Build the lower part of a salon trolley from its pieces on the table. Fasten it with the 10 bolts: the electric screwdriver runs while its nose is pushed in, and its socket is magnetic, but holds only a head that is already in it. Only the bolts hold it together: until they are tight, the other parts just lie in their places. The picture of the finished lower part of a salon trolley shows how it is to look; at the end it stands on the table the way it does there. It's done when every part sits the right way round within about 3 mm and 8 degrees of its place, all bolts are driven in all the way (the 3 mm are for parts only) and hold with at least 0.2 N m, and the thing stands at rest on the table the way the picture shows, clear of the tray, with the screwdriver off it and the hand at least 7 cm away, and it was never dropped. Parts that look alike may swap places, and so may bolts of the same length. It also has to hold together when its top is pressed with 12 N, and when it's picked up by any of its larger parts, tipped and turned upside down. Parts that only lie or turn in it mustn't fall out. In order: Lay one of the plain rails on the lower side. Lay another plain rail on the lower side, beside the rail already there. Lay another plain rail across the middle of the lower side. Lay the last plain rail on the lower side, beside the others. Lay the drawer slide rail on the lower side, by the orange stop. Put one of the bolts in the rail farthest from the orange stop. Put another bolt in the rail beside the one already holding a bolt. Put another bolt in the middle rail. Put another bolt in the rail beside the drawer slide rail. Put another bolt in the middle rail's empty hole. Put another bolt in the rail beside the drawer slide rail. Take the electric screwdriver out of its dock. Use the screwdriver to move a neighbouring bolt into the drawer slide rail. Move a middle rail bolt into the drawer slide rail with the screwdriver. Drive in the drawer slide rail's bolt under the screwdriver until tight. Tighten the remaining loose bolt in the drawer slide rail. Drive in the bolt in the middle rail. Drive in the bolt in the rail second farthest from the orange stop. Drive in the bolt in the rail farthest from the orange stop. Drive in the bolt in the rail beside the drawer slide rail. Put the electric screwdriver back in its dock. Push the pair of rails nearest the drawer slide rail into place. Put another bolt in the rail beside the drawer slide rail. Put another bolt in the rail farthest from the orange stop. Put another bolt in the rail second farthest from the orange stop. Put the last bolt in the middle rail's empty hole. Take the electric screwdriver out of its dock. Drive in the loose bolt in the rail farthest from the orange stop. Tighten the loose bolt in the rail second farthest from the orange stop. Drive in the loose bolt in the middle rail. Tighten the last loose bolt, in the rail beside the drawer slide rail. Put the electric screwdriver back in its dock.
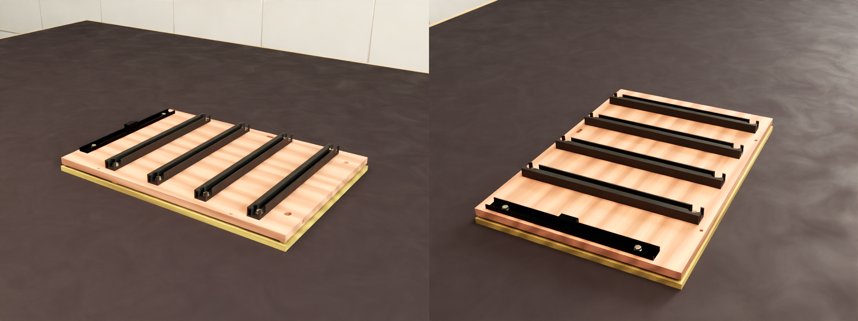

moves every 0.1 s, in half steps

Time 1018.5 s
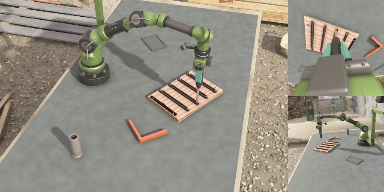C541 R557759573499600501465501406030e491706614

R498490501
R499484498
R501482497
R499484498
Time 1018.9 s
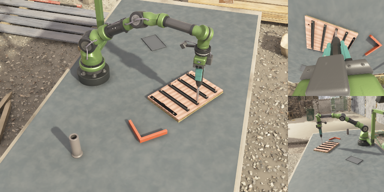C541 R557757573499600501465501406030e491706613

R500488500
hold
hold
R500498500
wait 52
R502496499
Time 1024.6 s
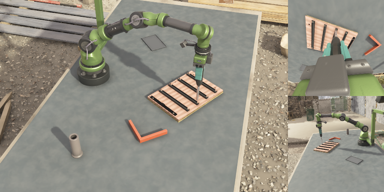C541 R557756573499600501465501406030e491706613

R503496497
R503502495
R503510497
R502514499
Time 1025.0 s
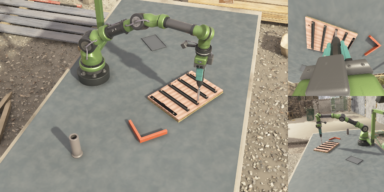C541 R558757572499600501465501406030e492708612

R500514500
R500510500
R500508500
R498504501
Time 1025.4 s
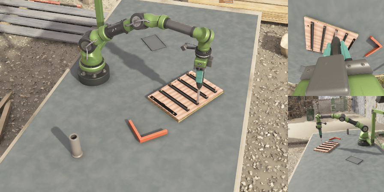C541 R558759572499600501465501406030e492708612

R498502501
R499502503
hold
R503500503
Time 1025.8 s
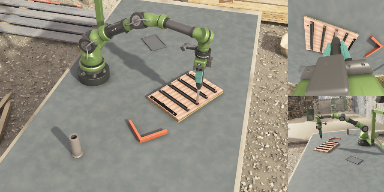C541 R557760573499600501465501406030e491707613

R504498501
R504500499
R503500497
hold
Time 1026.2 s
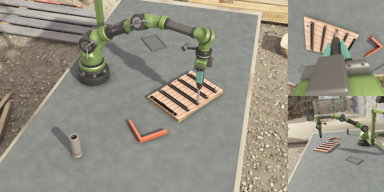C541 R558760573498600501465501406030e492709612

R501500496
R499500496
R497500497
R498502501
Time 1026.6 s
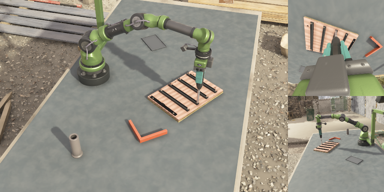C541 R558760572499600501465501406030e492708612

R501504502
hold
hold
R500506500
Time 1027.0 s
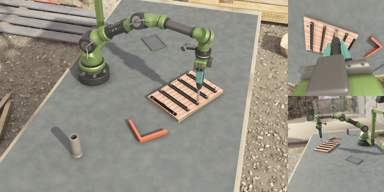C541 R558760572499600501465500406030e492708613

R502508499
R500510500
R500510500
hold
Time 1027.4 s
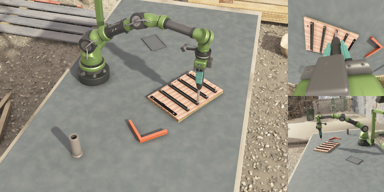C541 R558761573499600502465501406029e492707613

hold
R502508499
hold
R500506500
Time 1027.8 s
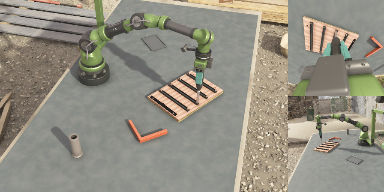C541 R558761572499600501465501406030e492708612

hold
hold
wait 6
R500506500
hold
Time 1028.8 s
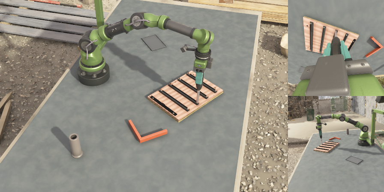C541 R558761572499600501465501406030e492707613

hold
R499506498
hold
hold
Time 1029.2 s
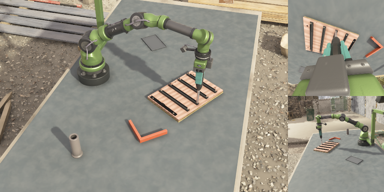C541 R557761572499600501465501406030e492707613

R501508497
hold
hold
hold
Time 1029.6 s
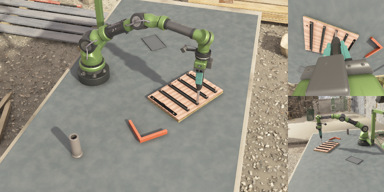C541 R558762572499600501466501406030e492708612

hold
R500506500
hold
hold
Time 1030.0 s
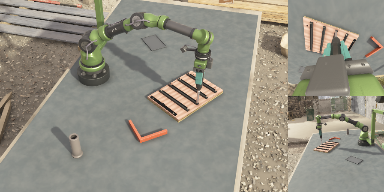C541 R557761572499600501465501406030e492707613

R500508500
hold
hold
hold
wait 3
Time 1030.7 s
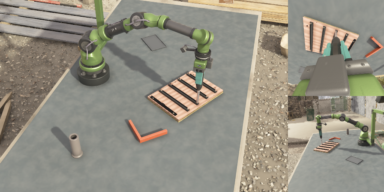C541 R557762572499600501465501406030e492707613

hold
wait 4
R499502498
R499498498
R499496498500498500500
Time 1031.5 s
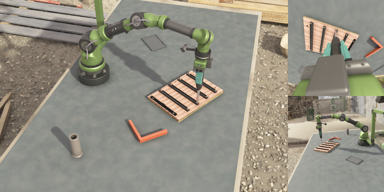C541 R557761572499600501465501406030e492707613

R500496500500496500500
R500494500500494500500
R500490500500494500500
R500486500
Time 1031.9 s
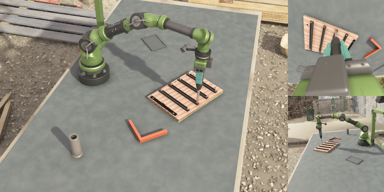C541 R557760572499600501468501405030e491707612

R501488502
R500494500
hold
R500498500
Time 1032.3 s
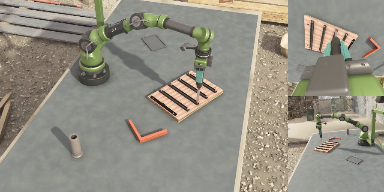C541 R558759572499600501469501405030e491707612

hold
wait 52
R500494500
R499486498
R491478490
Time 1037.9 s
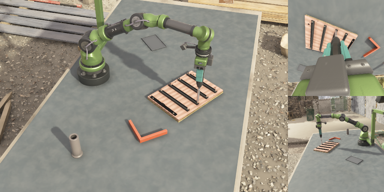C541 R557757572499600501469501405030e491708612

R472478477500502500500
R455484464500504500500
R447492456500506500500
R452502458500506500500e482476501
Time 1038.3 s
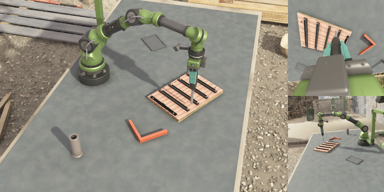C541 R548755564499600502466501406030e487702611

R468512472
R486516488
R495512497
R498508501
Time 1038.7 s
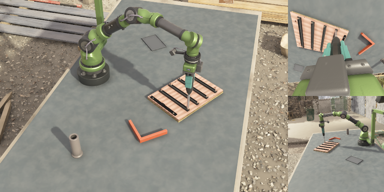C541 R545758562499600502465501406030e486700611

R498504501
R497502499
R499502503
R501502504
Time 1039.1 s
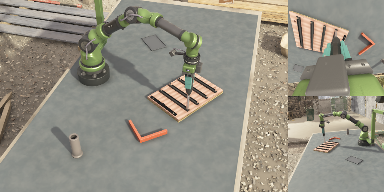C541 R545759562499600502465501406030e486700612

R505500503
hold
R504500499
R503500497
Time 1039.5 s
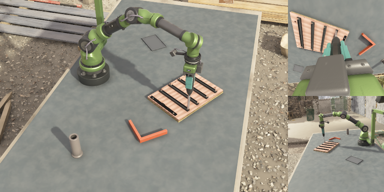C541 R546759562499600501465501406030e486700612

R501500496
R497498497
R496498499
R496498501
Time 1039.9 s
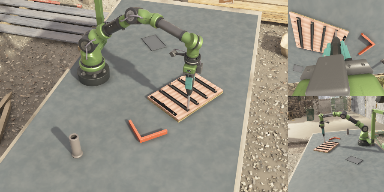C541 R545759561499600501465501406030e486700611

R499500503
R501504502
R503506501
R502508499
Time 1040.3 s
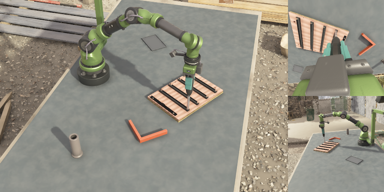C541 R545760562499600501465501406030e486700612

R503510501500500500500
hold
R500510500
hold
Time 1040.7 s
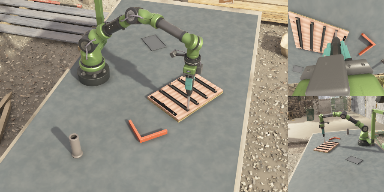C541 R545761562499600501465501406030e486700612

hold
hold
R500510500
hold
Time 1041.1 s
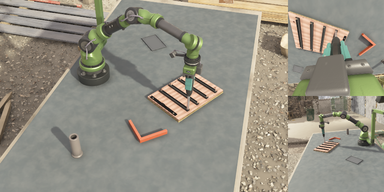C541 R545761562499600501465501406030e486700612

hold
hold
hold
hold
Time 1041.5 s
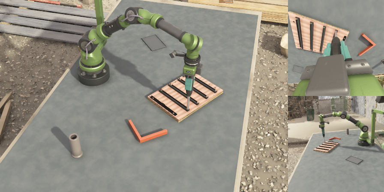C541 R545761562499600501465501406030e486700612

hold
hold
hold
hold
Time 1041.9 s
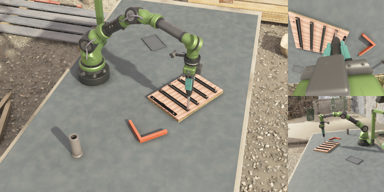C541 R545761562499600501465501406030e486700612

hold
hold
R498508501
hold
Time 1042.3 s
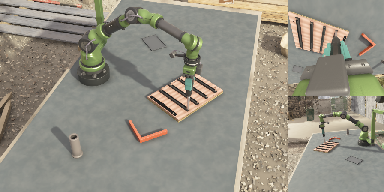C541 R545761562500600501465501406030e486700612

R500508500
hold
R500510500
hold
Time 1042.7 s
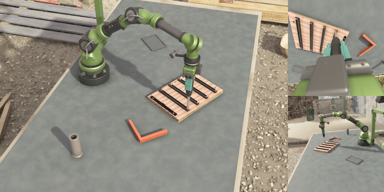C541 R545761562499600501465501406030e486700612

hold
hold
R500510500
hold
